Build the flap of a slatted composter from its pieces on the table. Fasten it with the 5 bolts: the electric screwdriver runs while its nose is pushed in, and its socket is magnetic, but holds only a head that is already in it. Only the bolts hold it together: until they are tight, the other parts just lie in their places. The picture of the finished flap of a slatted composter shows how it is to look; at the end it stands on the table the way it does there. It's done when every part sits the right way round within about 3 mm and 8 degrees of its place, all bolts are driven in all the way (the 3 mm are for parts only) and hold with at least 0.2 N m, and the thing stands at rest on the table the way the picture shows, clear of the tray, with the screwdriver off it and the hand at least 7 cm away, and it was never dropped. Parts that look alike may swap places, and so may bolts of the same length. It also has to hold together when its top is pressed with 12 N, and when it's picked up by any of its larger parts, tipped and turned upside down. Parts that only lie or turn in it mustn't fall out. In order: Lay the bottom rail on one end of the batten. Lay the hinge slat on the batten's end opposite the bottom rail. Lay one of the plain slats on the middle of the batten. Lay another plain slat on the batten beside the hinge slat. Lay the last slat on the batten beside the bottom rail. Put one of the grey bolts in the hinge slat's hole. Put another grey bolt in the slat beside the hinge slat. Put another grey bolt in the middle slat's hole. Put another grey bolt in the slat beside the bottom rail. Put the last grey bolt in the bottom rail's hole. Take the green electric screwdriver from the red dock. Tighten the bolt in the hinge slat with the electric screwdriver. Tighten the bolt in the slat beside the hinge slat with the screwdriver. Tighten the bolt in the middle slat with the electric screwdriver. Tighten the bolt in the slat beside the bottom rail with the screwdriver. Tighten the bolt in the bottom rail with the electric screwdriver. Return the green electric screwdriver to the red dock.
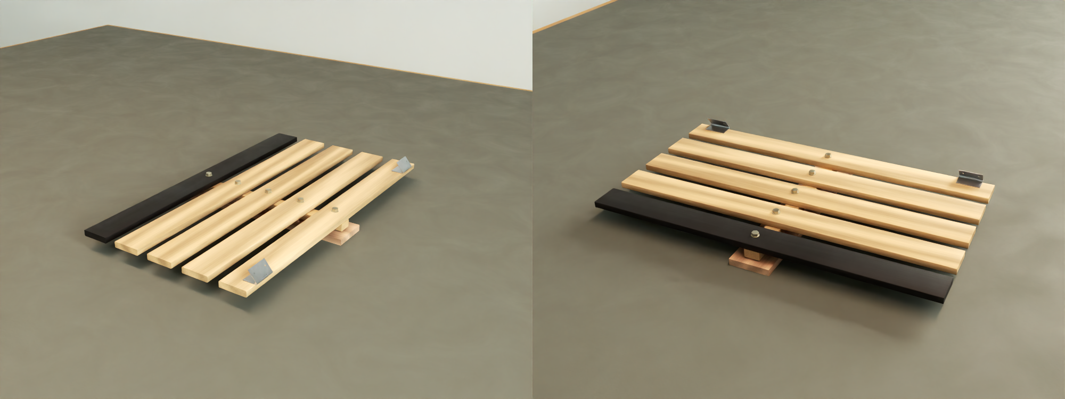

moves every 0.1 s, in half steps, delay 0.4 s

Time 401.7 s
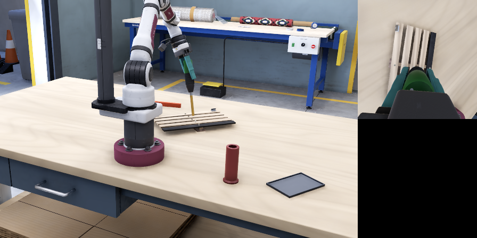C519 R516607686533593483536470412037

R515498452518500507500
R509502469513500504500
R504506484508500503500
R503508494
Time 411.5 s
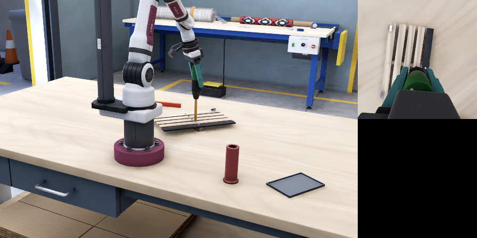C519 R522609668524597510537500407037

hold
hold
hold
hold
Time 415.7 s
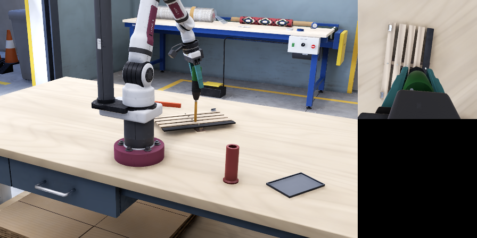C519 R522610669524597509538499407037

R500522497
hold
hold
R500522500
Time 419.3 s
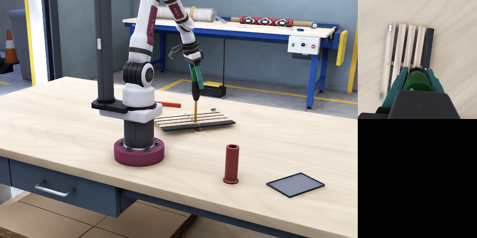C519 R522611669524597510538500407037

hold
hold
hold
R499516499
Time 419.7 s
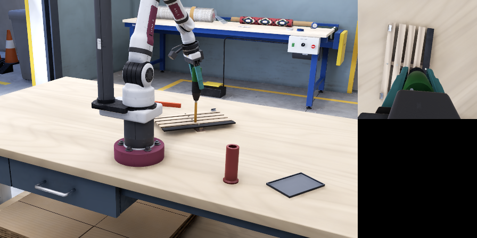C519 R522611669524597510538500407037

R499510499
R500504500
R501500499
R501496501
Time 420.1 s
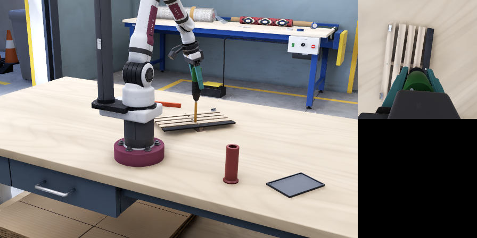C519 R522611669524597510538500407037

R500498503
R496498507497500500500
R494500511496500499500
R493500515493500499500
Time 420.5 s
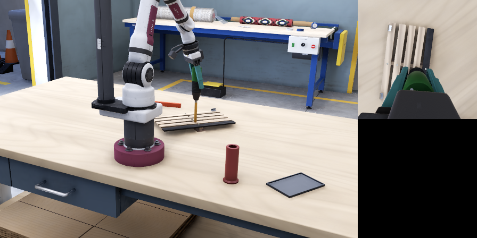C519 R522610668524597510538500407037

R493500518492500497500
R491500520492500497500
R491500520492500497500
R493502518492500497500
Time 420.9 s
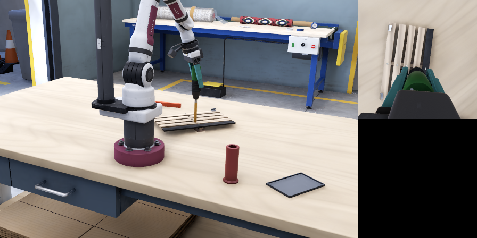C519 R521610670526597506537496407037

R494502517490500496500
R494504517490500496500
R494504517490498496500
R494506517490498496500
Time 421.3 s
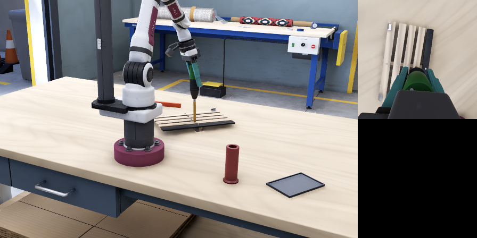C519 R520610674528596496537485408037

R496506518490500496500
R496506518490500496500
R496508518490500496500
R494508517490498496500
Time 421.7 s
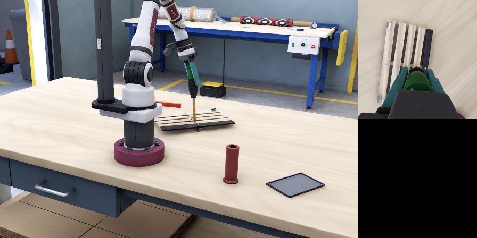C519 R519611677531594488536476410037

R494508517492498494500
R496508516493498496500
R497506511494500497500
R499502507499500499500
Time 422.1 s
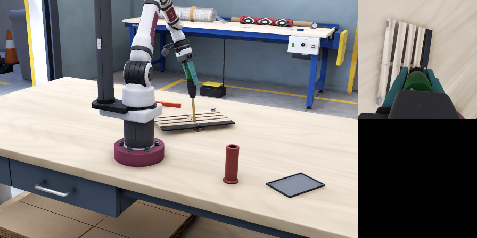C519 R518612681534591478535466413037

R500498503
R503496503500498500500
R501492504
R500490503
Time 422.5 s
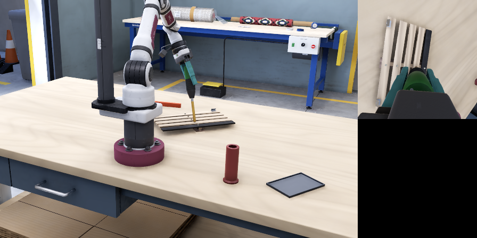C519 R517613683537588471534459416037

hold
hold
hold
hold
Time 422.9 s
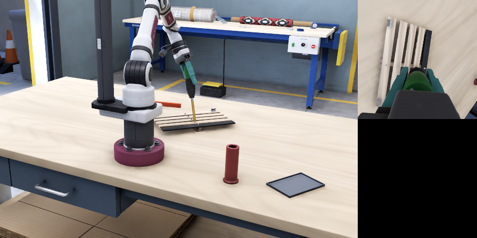C519 R517612684537588472535459416037

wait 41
R501496499
R500488497503500500500
R503480489506500503500
R509474472513500504500
R512472455518500507500
R515472446524500510500
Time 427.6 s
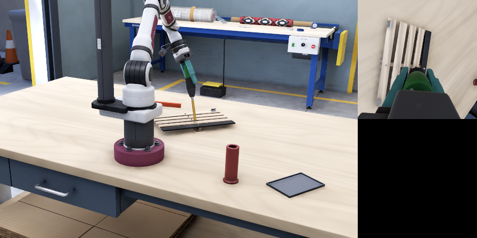C519 R517611683537589472535459416037

R518474441528502512500
R519480437530502510500
R519486437527502510500
R518496446523500509500
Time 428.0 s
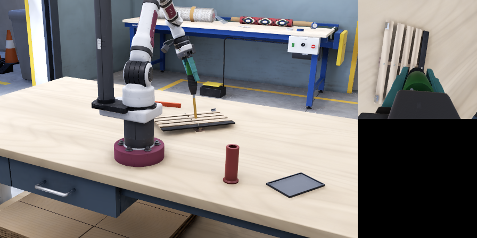C519 R519606675533593485537473411037

R513502459517500506500
R509506475508500503500
R506508486503500503500
R504508496
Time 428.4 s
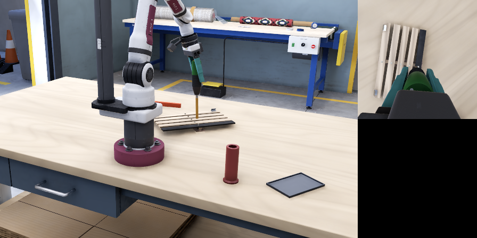C519 R523604663526596505538495408037

R501506499
R500504500
hold
hold
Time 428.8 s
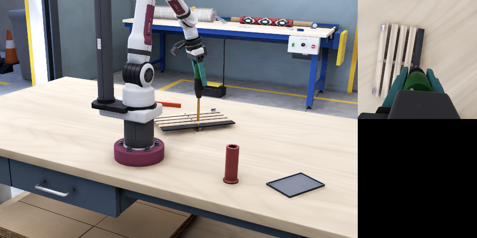C519 R524606659524597510538500407037

R500498500
hold
hold
hold
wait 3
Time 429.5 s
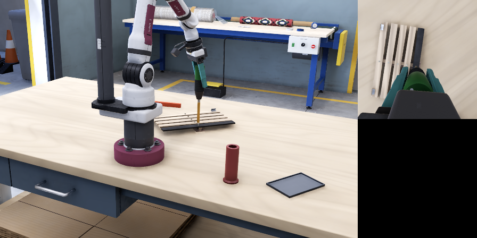C519 R524607659524597510538500407037

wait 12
R500500503
R500504503
R500504500
R500502500
R500502500
R500504500
R500504500
R500506500
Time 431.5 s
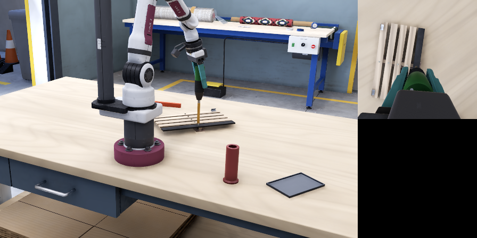C519 R525608660524597510538500407037

R500508500
R500510500
R500510500
R500510500
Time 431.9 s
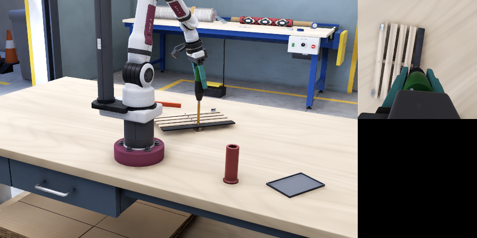C519 R525608660524597510538500407037

R500510500
hold
hold
hold
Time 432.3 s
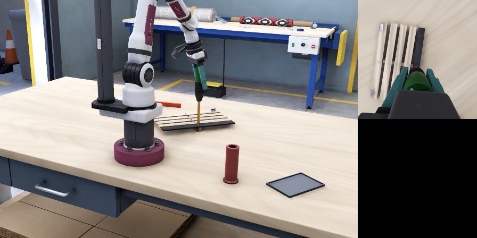C519 R525609660524597509538500407037

hold
hold
hold
hold
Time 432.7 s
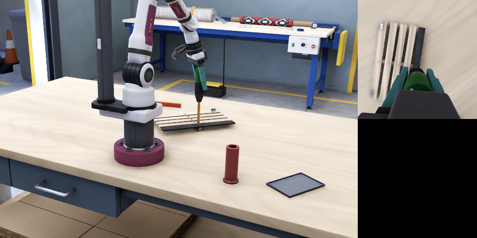C519 R525609660524597509538500408037

hold
hold
hold
hold
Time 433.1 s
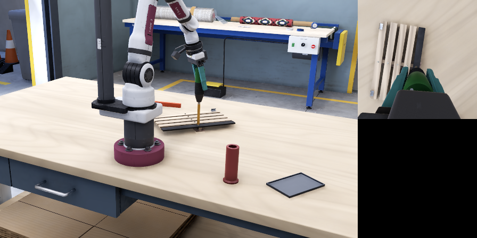C519 R525610660524597509538500408037

hold
hold
hold
hold
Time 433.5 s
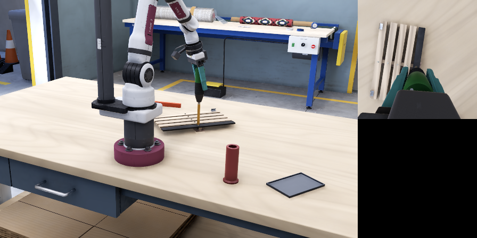C519 R525610660524597509538500408037

hold
hold
hold
hold
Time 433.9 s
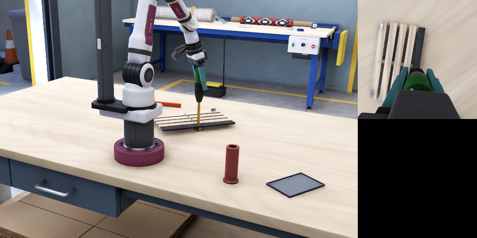C519 R525610660524597509538500408037

hold
hold
hold
hold
